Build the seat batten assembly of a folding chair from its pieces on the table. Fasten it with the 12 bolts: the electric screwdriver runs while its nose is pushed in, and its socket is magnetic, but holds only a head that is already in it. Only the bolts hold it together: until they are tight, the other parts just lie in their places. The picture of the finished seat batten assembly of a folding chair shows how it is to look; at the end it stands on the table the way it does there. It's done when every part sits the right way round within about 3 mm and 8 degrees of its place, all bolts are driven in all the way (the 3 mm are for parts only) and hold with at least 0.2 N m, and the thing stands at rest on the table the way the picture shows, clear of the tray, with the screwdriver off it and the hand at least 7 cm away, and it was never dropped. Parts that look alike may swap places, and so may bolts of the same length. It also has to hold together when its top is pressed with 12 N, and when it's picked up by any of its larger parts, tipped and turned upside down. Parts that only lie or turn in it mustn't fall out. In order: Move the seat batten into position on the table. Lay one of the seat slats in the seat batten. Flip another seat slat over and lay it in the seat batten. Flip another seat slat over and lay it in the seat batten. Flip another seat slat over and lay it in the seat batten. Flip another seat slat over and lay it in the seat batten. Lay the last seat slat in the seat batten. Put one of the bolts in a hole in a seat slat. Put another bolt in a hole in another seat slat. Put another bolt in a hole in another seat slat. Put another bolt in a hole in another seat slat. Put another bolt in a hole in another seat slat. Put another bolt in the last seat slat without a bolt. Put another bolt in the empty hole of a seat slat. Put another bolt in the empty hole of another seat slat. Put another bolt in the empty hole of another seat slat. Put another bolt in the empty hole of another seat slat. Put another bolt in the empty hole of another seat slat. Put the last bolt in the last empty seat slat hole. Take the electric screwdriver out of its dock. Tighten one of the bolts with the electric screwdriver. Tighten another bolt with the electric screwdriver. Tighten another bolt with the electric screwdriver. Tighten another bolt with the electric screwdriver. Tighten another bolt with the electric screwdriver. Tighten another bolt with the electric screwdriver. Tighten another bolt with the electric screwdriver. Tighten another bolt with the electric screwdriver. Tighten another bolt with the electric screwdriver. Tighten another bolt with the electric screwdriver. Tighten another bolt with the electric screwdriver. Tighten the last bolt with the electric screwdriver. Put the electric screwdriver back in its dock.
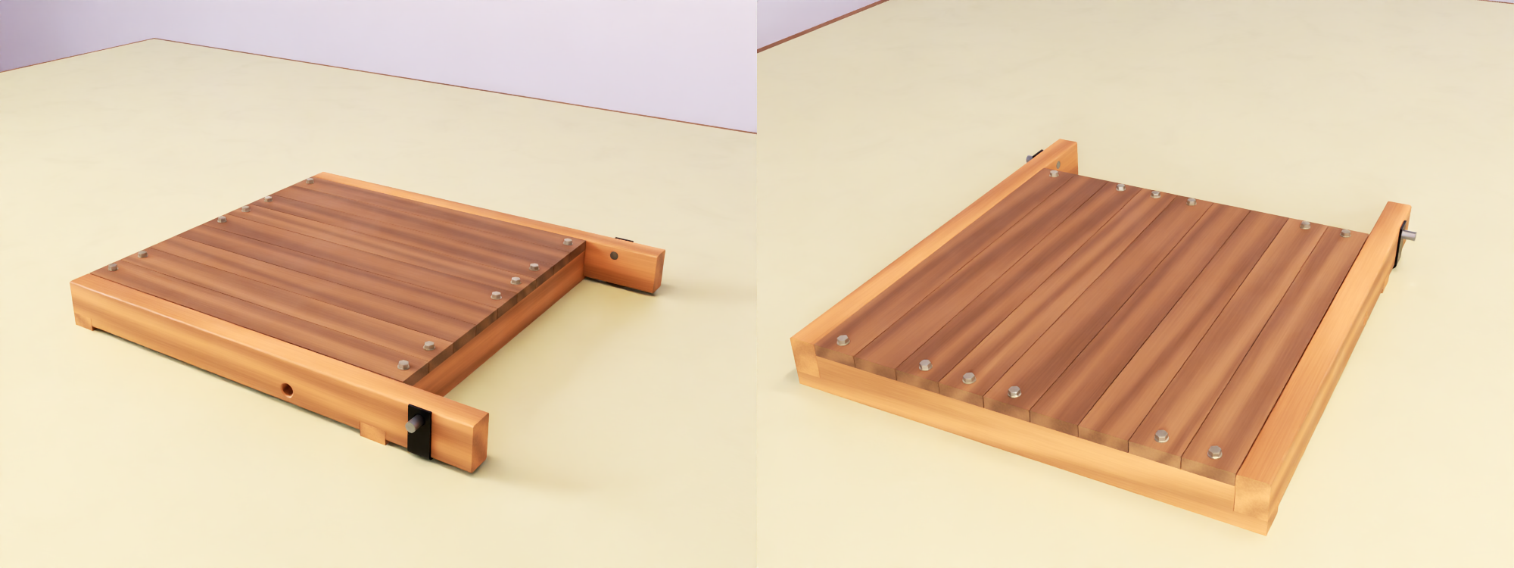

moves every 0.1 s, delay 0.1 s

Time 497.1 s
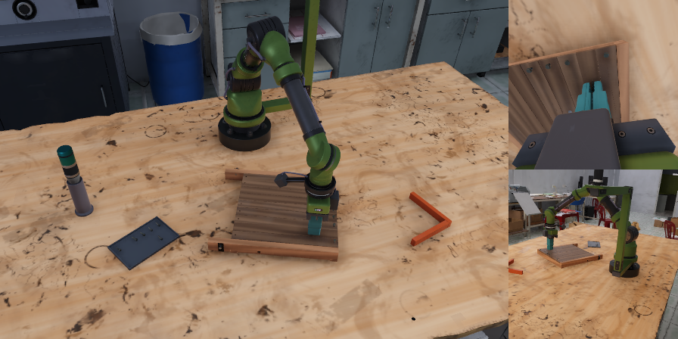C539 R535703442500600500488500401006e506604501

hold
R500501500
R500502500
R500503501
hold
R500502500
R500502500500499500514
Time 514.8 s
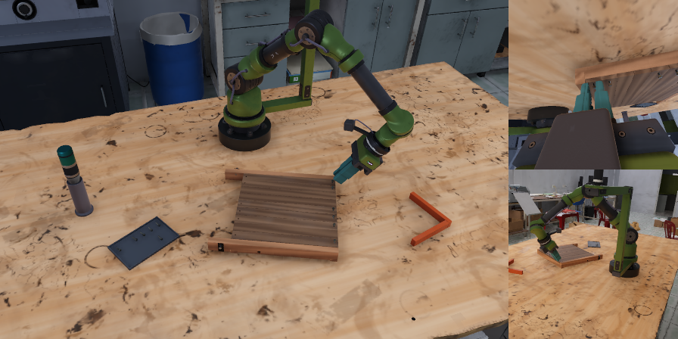C539 R555700488443582507488500401010e535607516

R473487490491516500500
R465492487489521501500
R461496486487524502500
R461499487486525502500
R462500487486525502505
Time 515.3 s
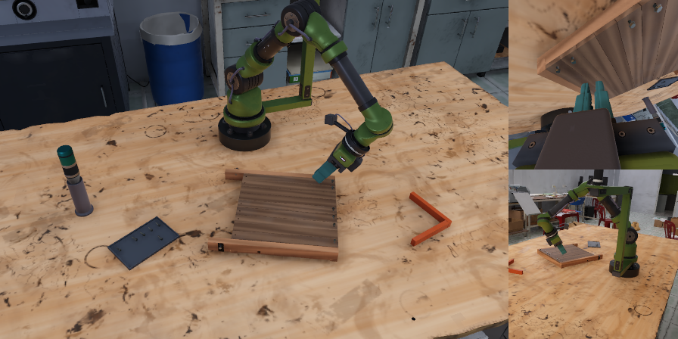C539 R539695482445583510454480413010e527600517

R464501488487525503500
R465501488487525503500
R465500488486525503500
R465500488486524503500
R466500488487524504500
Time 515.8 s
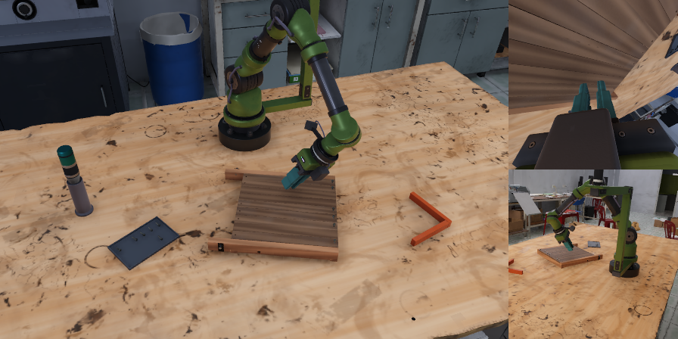C539 R521695476446583515425461447015e520596517

R467500489487525504500
R467500489487525504500
R468501489487524505500
R468501489488525505500
R468500489487525505500
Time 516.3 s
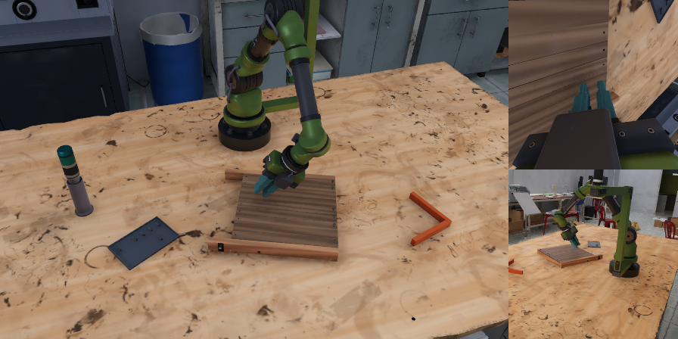C539 R502696470447583519415447497015e516596515

R467500489487524505500
R468500489488524506500
R468500489488525506500
R468501489487525506500
R467501489487525507500
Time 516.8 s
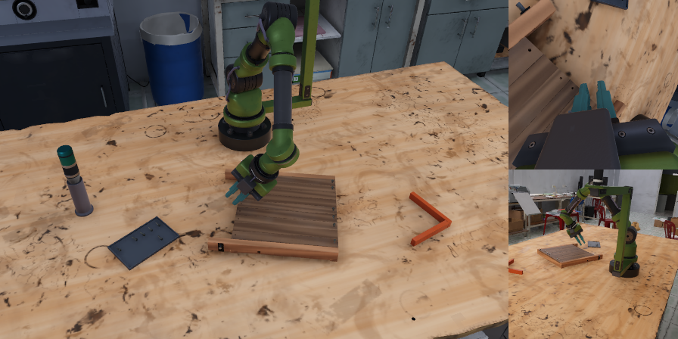C539 R485696464449583524432444547015e513598510

R467500489488524507500
R467500489488524507500
R467500488488524507500
R467501488489525508500
R467501489489525508500
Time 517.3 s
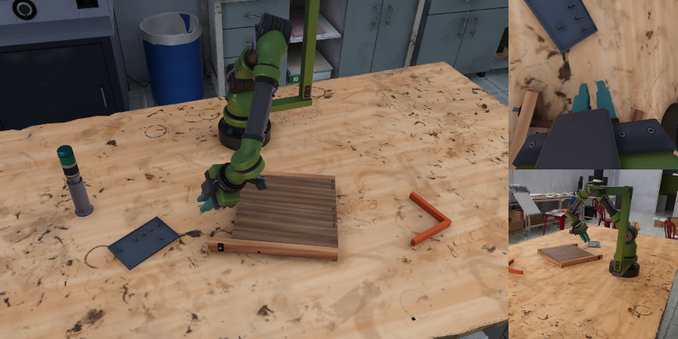C539 R467696458451582529470453583015e510603503

R466501489488524508500
R465500488488524509500
R465500488489524509500
R464500488489524509500
R462501487489524509500
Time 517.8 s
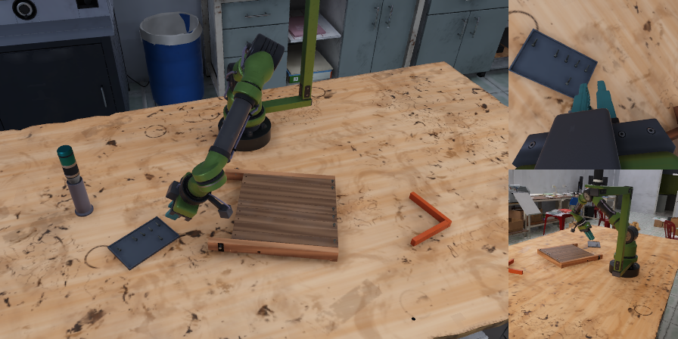C539 R446696452453581535524473593015e505612493

R461503487490524509500
R462505488491522509500
R467507489492519508500
R475510491493514507500
R484513494495510505500
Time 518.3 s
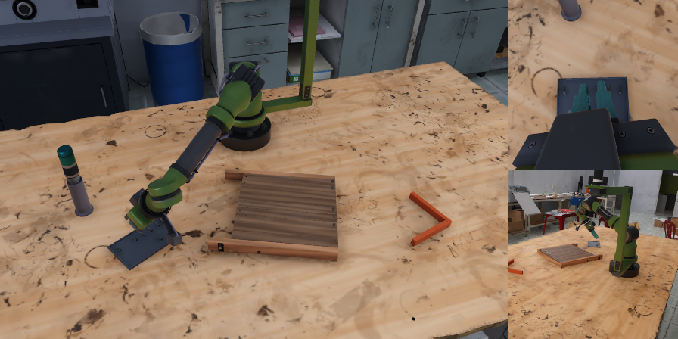C539 R426699445456580541563495578015e493626484

R492512497
R497508499499501501500
R500504500
R501501500500500500500
hold
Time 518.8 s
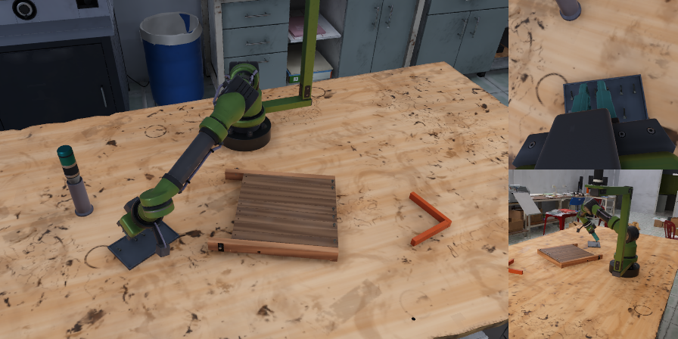C539 R423703444455579541568500573015e490632482

R500500500
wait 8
R500501500501500501497
R500503500503499503507
R501505499505498506500
R502507498507498508500
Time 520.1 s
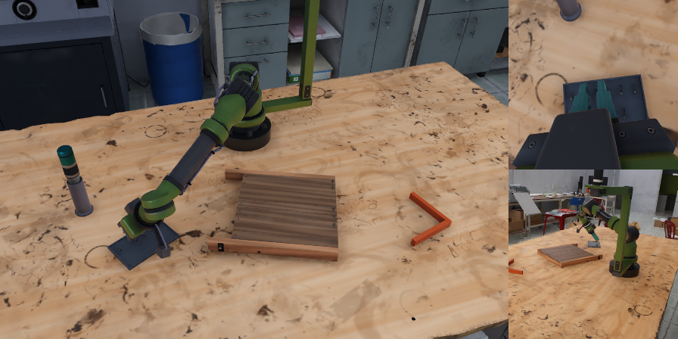C539 R423704444454578543568500574014e490634481

R502508498507498508500
R500508499505498505500
R500506500502499502500
R500503500
hold
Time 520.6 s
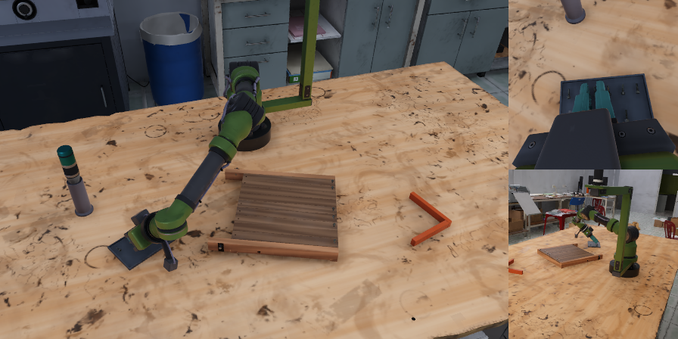C539 R424707444445568548565499576012e493642479

hold
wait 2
R500501500
R500502500
R500504500
R500504500
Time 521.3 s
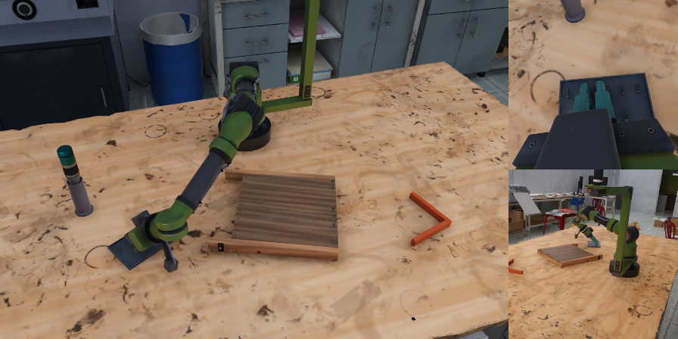C539 R424708444445568548565500576012e493642479

R500504500
R501505501
R501505501
R501504501
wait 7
R501503501
R501502501500500500488
hold
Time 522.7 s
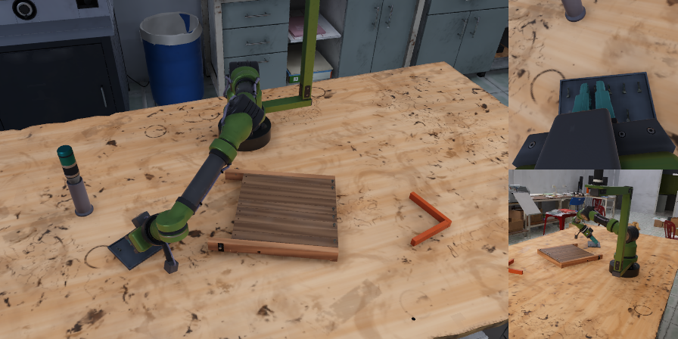C539 R424709443444568548565500576012e493643479

hold
hold
hold
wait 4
Re502504499
hold
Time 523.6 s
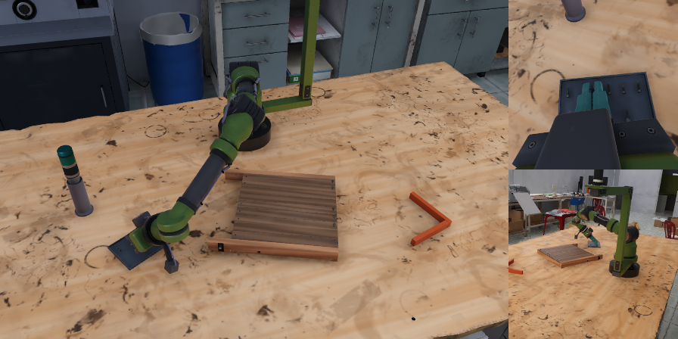C539 R424709443444568548565500576006e493643479

hold
R500499501
R501494501500500499500
R508489500497499495500
R519487500492497489500
